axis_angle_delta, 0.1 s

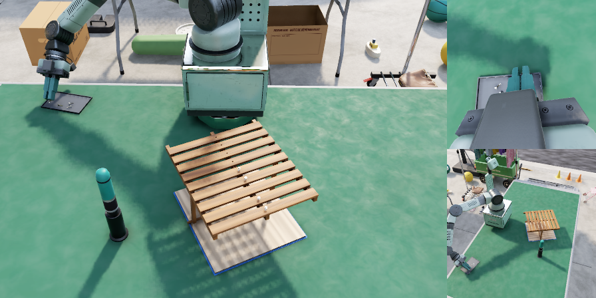R -14 -604 45, 75 -10 -65, -15 -99 -1, 6. Camera 1165 22 910, -73 -2 -68, -2 100 0

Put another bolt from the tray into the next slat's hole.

position: 3.5 1.8 2.1; rotation: 0.81 0.43 -0.41 3.7; gripper: 0.0
